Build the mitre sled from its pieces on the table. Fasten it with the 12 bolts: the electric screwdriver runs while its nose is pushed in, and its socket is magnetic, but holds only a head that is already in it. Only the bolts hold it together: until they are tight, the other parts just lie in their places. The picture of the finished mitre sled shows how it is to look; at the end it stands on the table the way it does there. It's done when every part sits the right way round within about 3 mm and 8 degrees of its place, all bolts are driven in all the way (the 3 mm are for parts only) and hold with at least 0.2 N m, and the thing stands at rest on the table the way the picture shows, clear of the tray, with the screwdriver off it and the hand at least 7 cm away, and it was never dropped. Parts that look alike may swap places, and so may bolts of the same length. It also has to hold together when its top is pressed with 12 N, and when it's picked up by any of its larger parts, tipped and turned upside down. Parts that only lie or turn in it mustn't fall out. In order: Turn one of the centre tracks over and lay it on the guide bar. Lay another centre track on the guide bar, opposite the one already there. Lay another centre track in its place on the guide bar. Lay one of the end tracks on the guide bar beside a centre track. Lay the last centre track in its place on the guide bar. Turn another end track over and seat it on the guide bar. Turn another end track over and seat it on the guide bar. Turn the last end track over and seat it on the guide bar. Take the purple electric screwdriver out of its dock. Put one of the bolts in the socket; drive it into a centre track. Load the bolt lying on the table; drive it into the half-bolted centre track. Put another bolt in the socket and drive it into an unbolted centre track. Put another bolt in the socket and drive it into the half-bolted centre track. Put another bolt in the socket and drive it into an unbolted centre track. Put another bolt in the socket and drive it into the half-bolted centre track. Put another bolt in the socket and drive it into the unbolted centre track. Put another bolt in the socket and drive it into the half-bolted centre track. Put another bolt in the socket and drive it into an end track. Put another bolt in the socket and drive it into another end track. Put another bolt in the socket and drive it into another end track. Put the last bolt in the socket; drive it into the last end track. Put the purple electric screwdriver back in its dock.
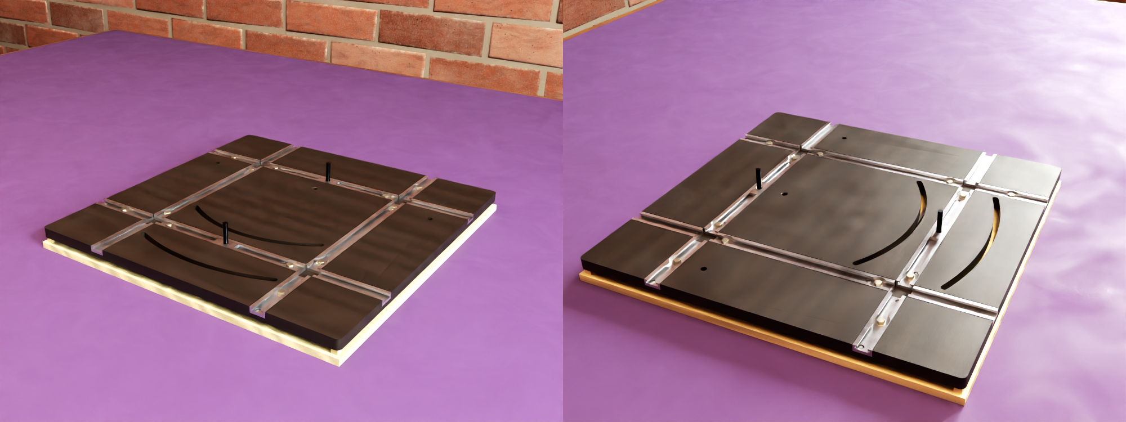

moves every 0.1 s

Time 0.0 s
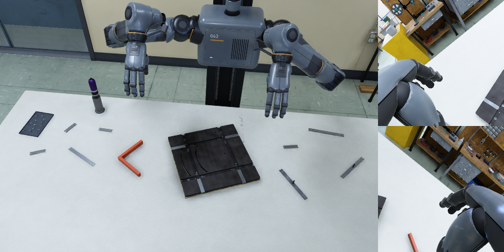C545 R462671471501600500488500401096t517487622i529606624m506607625r482607621e425677557 L572680455500600501512499599096t517513622i529394623m506393625r482393621e641691503

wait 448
R500499500 L500499500
R500496500 L500496500
R500490500e500489500 L500489500e500489500
R500482500e499480501 L500482500e501481501
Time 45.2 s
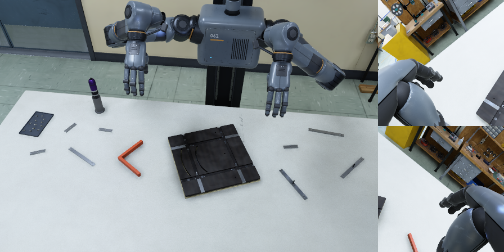C545 R462669471501600500488500401096t517487622i529606624m506607625r482607621e425675556 L572678455500600501512499599096t517513622i529394623m506393625r482393621e640688503

R500475501e499474501 L500476501e501475501
R501473501e500472501 L501473501e501473501
R500469500e500469500 L500470500e500470501
R500468500e500469500 L500469500e500469501
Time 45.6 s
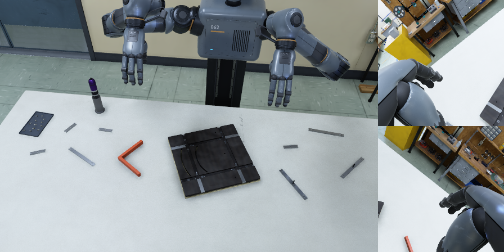C545 R462656471501600500488500401096t517487622i529606624m506607625r482607621e425663557 L572666455500600501512499599096t517513622i529394623m506393625r482393621e641676503

R500471500e499470500 L500470500e500470501
R500473501e499473500 L500473501e499473502
R500478501e499478500 L500478501e499478502
R500485500e499484500 L500484500
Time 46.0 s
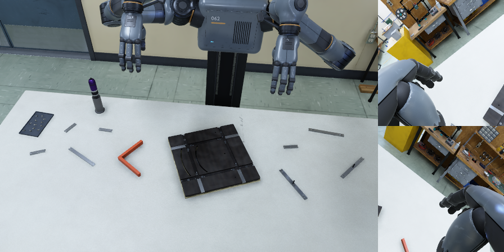C545 R462644471501600500488500401096t517487622i529606624m506607625r482607621e425651557 L572654455500600501512499599096t517513622i529394623m506393625r482393621e641664503

R500493499 L500492499
R500498500
L500501500
hold
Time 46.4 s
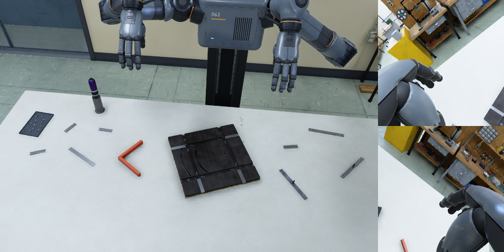C545 R462643471501600500488500401096t517487622i529606623m506607625r482607621e425649557 L572652455500600501512499599096t517513622i529394623m506393625r482393621e641662503

R500499500
hold
hold
Lm500504500
Lm500524498r501516502
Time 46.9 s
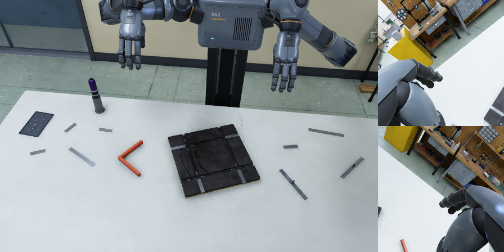C545 R462643471501600500488500401096t517487622i529606623m506607625r482607621e425649557 L572652455500600501512499599096t517513622i529394623m506394625r482393621e641662503

Lm500551481r504543493
Li500501500m500556457r505563466
Lm500537456r503550448
Lm500514472
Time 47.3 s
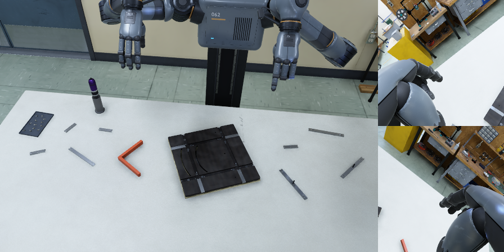C545 R462643471501600500488500401096t517487622i529606623m506607625r482607621e425649557 L572652455500600501512499599072t517513622i529395624m506453588r487456592e641662503

Lm500503491
Lm500501495r500501493
Lr500500495
hold
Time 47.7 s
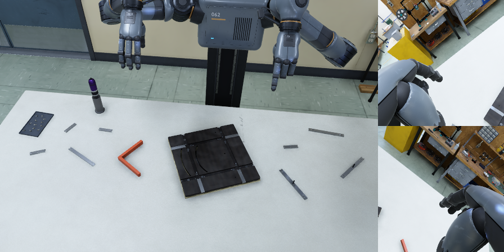C545 R462643471501600500488500401096t517487622i529606623m506607625r482607621e425649557 L572652455500600501512499599071t517513622i529395624m506456576r487461569e641662503

Rm500491501r500497501 Lr500499498
Rm500466493r502477499
Rm500444472r505443481
Ri500499500m500449457r505439456
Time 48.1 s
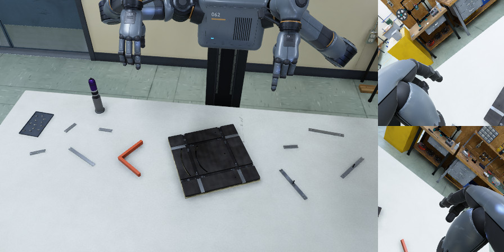C545 R462643471501600500488500401086t517487622i529606624m506573618r484581620e425649557 L572652455500600501512499599071t517513622i529395624m506456575r487460567e641662503

Rm500471461r503459450
hold
Rm500497492
Rm500499495r500500494
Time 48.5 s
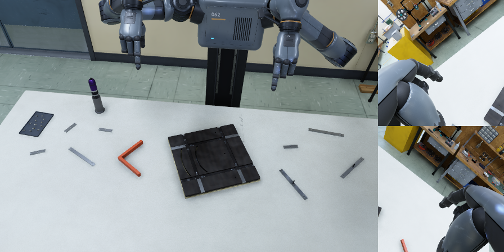C545 R462643471501600500488500401071t517487622i529605624m506544579r487540571e425649557 L572652455500600501512499599071t517513622i529395624m506456575r487460567e641662503

hold
Rm500500497
Rr500500499
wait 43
Lt500499500i500503501
L503500501t500494502i499512502
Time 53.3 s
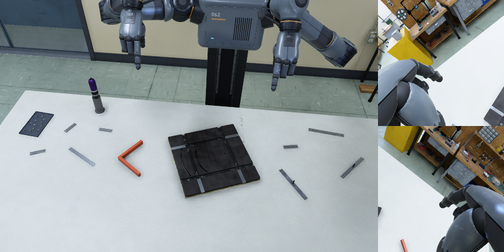C545 R462643471501600500488500401071t517487622i529605624m506544575r487540567e425649557 L572652455500600501512499599071t517513622i529395624m506456575r487460567e641662503

L508502502t500488502i498516499e511497507
L517506502501501500500t500486501i499514497e523493516
L525509503501502500500t500490500i499511491e533490525
L534512505501503500500t500492495i499511486e541486536
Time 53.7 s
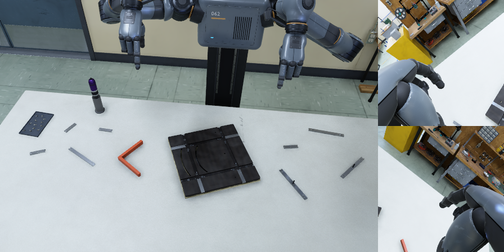C545 R462643471501600500488500401071t517487622i529605624m506544575r487540567e425649557 L581656456500600502514498599046t517498624i527416619m506456575r487460567e655658514

L542514506502503500500t500490488i499511488e541490543
L545514506502503500500t500488485i499510493
L547516506502503500500t500490488i499510498
L547516506502503500500t500490493i499506499
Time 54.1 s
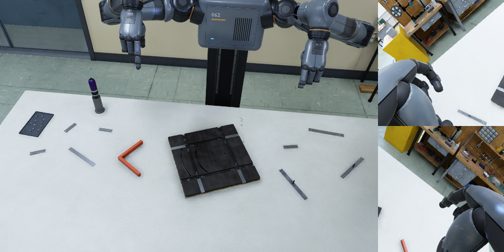C545 R462643471501600500488500401071t517487622i529605624m506544575r487540567e425649557 L598661459500600504518496598027t517486610i526428609m506456575r487460567e666658529

L548515505502503500500t500490498i499506500
L549516506502503500500t500495499e512519533
L549517507503503499500t500498500i500503500
L549518508503503499500t500499500
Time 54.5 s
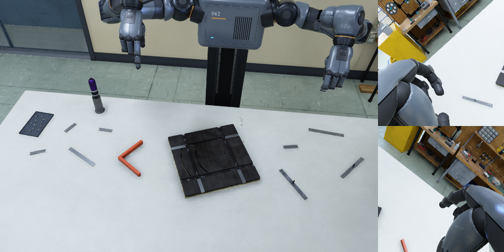C545 R462642471501600500488500401071t517487622i529605624m506544575r487540567e425648557 L620668461500600507523494597017t517478608i526433609m506456575r487460567e672665544

L547520508502503499500t500498500
L544522508502502499500t500496500
L540525508502502500500t500498499i500502499m500500499r500500499
L534531509501502500500t501496499i500505498m500500497r500500497
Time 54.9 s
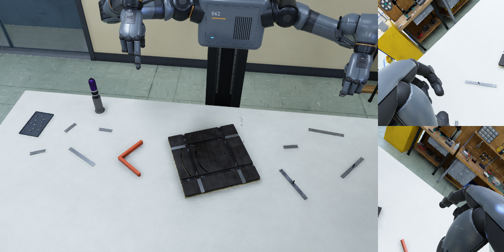C545 R462643471501600500488500401071t517487622i529605624m506544575r487540567e425649557 L639678465500600509527492596013t517475608i526434609m506456575r487460567e673677554

L528537511501502500500t500499500i500499500m500501500r500501500
L524541512500502501500i500498501r500500501
L520544511500502501500
L518545512500502501500
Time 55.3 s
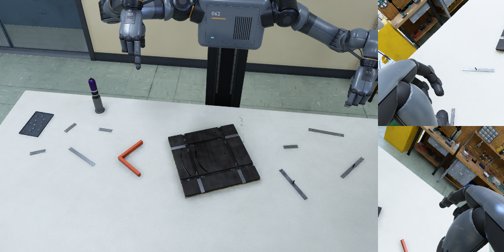C545 R462643471501600500488500401071t517487622i529605624m506544575r487540567e425649557 L650695470499600509531492595012t517474608i526434609m506457575r487460567e670689566

L516545513499502501500m500499500
L515543515499500501500
L514543517499499501500
L512543518498497500500
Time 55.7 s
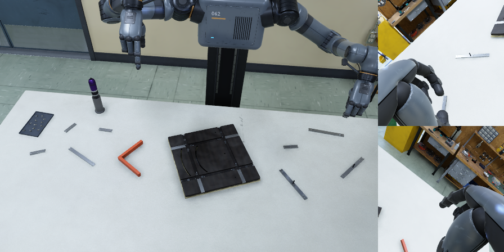C545 R462643471501600500488500401071t517487622i529605624m506544575r487540567e425649557 L657715476497600507532494595012t517474608i526434609m506456575r487460567e664697578

L510544519498495500500
L507543522498493499500
L504542525498492498500
L502540526498491498500
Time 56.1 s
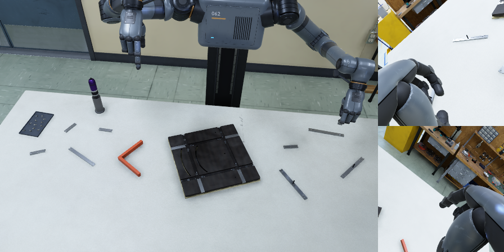C545 R462643471501600500488500401071t517487622i529605624m506544575r487540567e425649557 L660734486497600504522497598012t517474608i526434609m506456575r487460567e655703593

L503538526498491498500
L504538522499492498500
L504537517499494499500
L503532512499496499500
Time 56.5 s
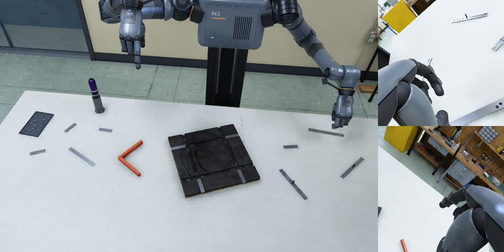C545 R462643471501600500488500401071t517487622i529605624m506544575r487540567e425649557 L662751495499600501510499599012t517474608i526434609m506456575r487460567e645707605

L501525507
L499517503500499500500
L500510501
L500505499
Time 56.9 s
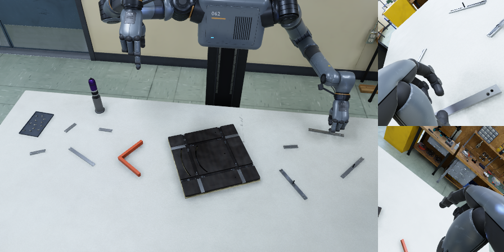C545 R462643471501600500488500401071t517487622i529605624m506544575r487540567e425649557 L662759497500600501508499600012t517474608i526434609m506456575r487460567e642708607

hold
hold
hold
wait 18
L500502500
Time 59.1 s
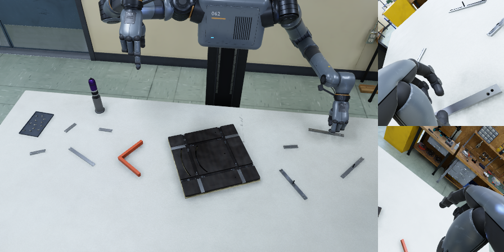C545 R462643471501600500488500401071t517487622i529605624m506544575r487540567e425649557 L662760497500600501508499600012t517474608i526434609m506456575r487460567e642708606

L500504500
L499505500
L499505500
L500505500
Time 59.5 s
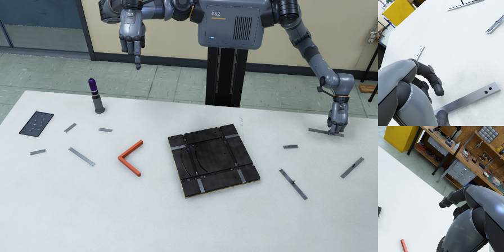C545 R462643471501600500488500401071t517487622i529605624m506544575r487540567e425649557 L662762497500600501508499600012t517474608i526434609m506456575r487460567e641709606

L500506500
L500506500
L500506500
L499505499
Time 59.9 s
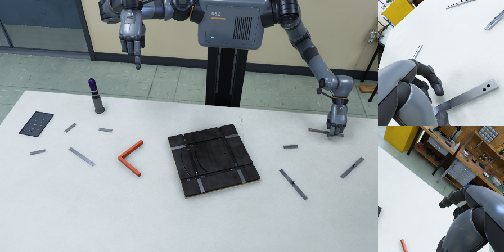C545 R462643471501600500488500401071t517487622i529605624m506544575r487540567e425649557 L662765497499600501508499600012t517474608i526434609m506456575r487460567e641709606

L499505499
L500506500e498505500
L500506501
L500505500
